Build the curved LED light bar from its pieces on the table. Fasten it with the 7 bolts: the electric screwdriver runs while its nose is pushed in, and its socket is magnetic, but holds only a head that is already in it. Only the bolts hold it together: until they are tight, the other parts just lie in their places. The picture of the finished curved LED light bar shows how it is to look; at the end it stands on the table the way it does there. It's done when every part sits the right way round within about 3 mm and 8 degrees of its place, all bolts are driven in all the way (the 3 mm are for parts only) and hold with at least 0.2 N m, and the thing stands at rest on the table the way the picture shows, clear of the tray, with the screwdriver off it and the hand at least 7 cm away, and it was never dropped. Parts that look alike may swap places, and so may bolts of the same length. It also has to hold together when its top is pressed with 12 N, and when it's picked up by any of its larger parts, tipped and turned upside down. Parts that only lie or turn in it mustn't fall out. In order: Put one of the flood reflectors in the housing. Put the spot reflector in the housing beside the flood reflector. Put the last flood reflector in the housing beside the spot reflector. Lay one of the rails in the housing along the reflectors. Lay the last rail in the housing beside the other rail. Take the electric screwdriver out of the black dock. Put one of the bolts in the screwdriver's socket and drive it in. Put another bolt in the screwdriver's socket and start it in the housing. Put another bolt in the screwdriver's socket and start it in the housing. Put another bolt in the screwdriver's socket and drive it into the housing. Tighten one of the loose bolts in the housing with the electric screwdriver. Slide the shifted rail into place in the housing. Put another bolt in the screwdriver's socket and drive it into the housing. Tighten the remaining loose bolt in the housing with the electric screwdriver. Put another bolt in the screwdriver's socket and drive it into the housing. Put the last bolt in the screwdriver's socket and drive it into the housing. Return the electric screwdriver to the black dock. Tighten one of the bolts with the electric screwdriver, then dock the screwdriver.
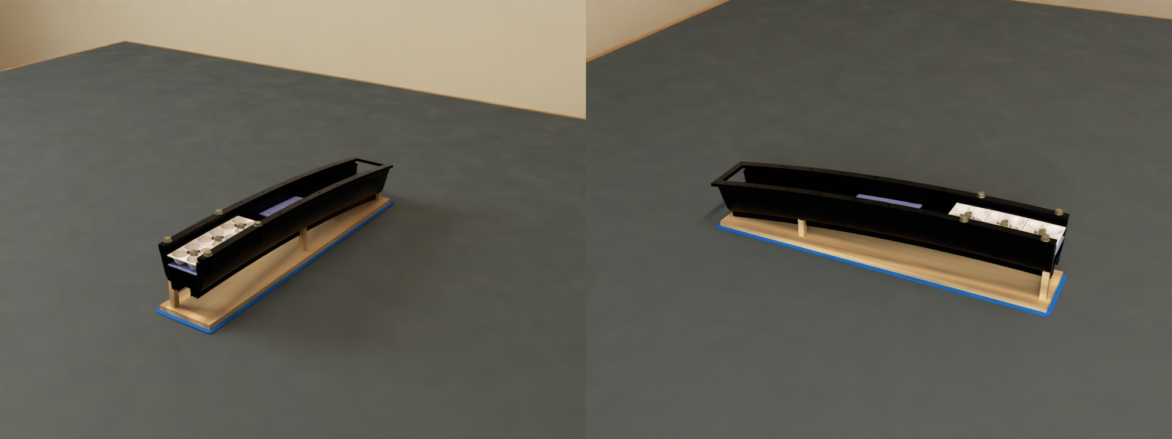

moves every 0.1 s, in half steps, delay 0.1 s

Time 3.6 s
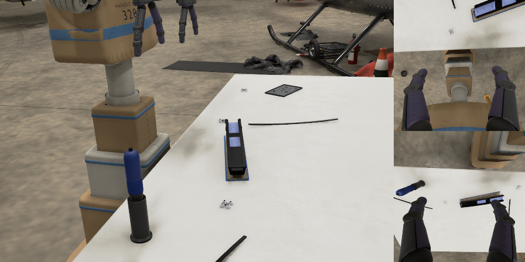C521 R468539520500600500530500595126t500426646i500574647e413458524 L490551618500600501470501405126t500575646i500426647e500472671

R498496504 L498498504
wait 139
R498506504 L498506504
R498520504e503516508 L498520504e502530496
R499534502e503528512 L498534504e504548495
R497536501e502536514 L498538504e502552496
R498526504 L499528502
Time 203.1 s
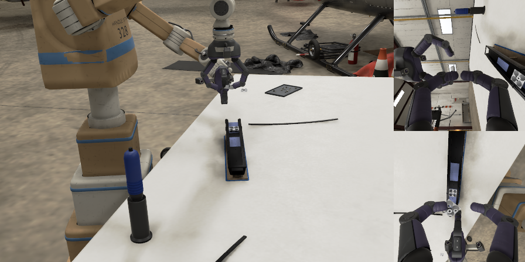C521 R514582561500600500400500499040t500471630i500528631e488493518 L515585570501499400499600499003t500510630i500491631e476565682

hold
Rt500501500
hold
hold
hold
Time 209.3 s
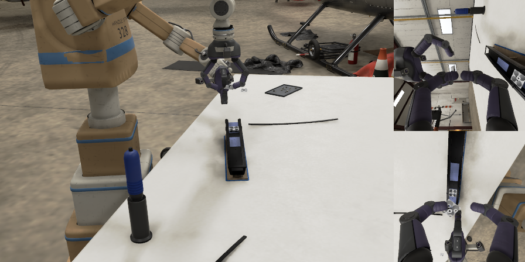C521 R514582561500600500400500499040t500471630i500528631e488493518 L515585570501499400499600499003t500510630i500491631e476565682

hold
Rt500501500
hold
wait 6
Rt500499500
hold
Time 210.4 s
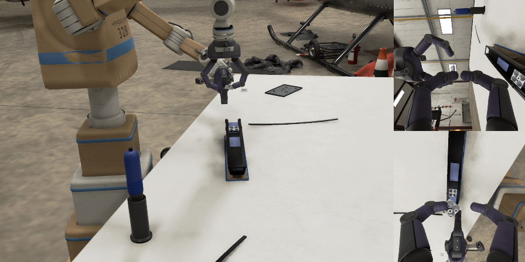C521 R514582561500600500400500499039t500472630i500528631e488493518 L515585570501499400499600499003t500510630i500491631e476565682

hold
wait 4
Rt500501500
hold
hold
hold
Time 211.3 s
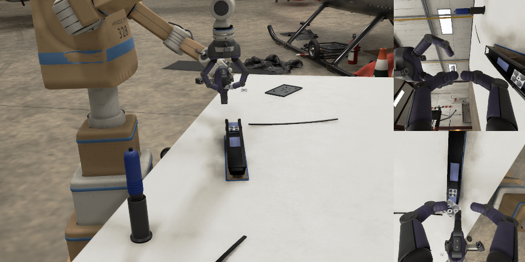C521 R514582561500600500400500499040t500472630i500528631e488493518 L515585570501499400499600499003t500510630i500491631e476565682

hold
hold
hold
hold
hold
Rt500499500
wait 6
Rt500501500
hold
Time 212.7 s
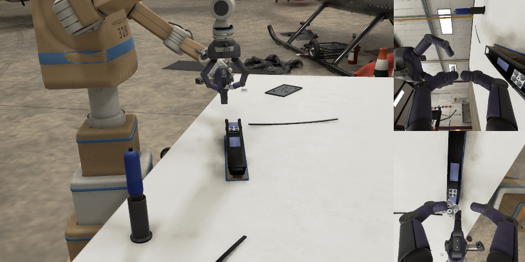C521 R514582561500600500400500499040t500471630i500528631e488493518 L515585570501499400499600499003t500510630i500491631e476565682

hold
hold
hold
Lt500503500i500496500
L497498516
L497498536t500503500
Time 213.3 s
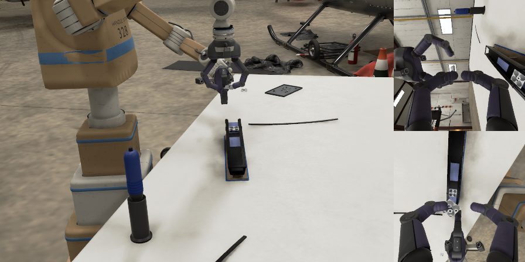C521 R514582561500600500400500499040t500472630i500528631e488493518 L515585571501499400499600499006t500512630i500489631e476565682

R497496501 L498498548t500505500i500495500
Rt500499500 L497498549t500503500i500497500
R497498503500504500500 L499502546t500506500i500494500
R496498505500510500500 L499510541i500495500
R493500510500518500500 L499508526
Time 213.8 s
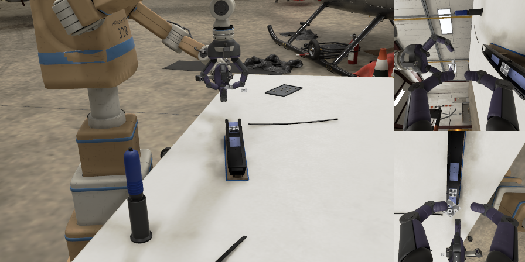C521 R514582561500600500400500501040t500471630i500528631e488493518 L515586582502500400500600500019t500518630i500483631e474565691

R492502514501526498500 L500504511
R491504516501534498500
R490504517500538500500e503496521
R491504520500540500500t500501500
R491504520500540500500
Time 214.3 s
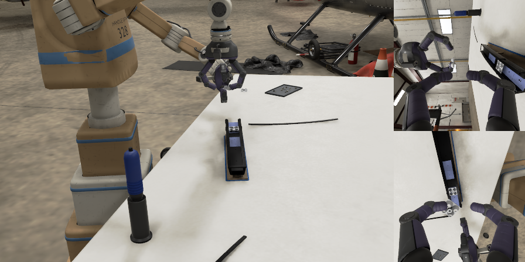C521 R513584565501600500404501528040t500471630i500528631e489494520 L515587584501499400499600499024t500521630i500480631e473565693

R489504519500540500500
R491502520500538500500
R489504519500538500500
R489504519500538500500e502500519
R490502517500536500500e498490519
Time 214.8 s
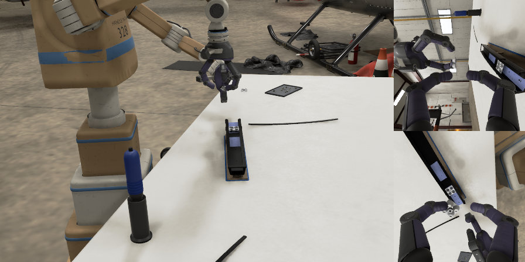C521 R511585571500600499420501560040t500472630i500528631e490496524 L515587585501499400499600499024t500521630i500480631e473565692

R491500516500534500500
R493502510500528500500
R496500505500518500500
R497500503500508500500t500499500
hold
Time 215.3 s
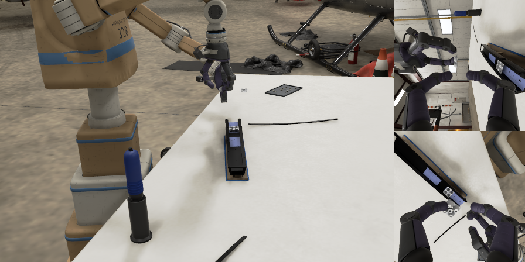C521 R510586574500600499437501578040t500472630i500528631e490496528 L515587585501499400499600499024t500521630i500480631e473565693

hold
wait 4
Rt500501500
hold
B500501500
B501502500
